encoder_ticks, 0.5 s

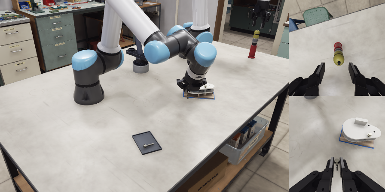R joints 4 16 109 97 65 38, 464 -158 107, -45 38 -80, 65 76 0, 13. L joints -60 -9 115 107 90 -165, 379 708 229, -1 0 -100, 96 -26 -1, 56. Camera 1019 -997 628, -61 62 -50, 71 70 0
2093,2226,3293,3151,2793,2482,13,1363,1951,3362,3265,3070,166,56

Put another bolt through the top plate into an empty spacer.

2176,2354,3112,2931,2802,2318,0,1362,1951,3362,3265,3070,165,56
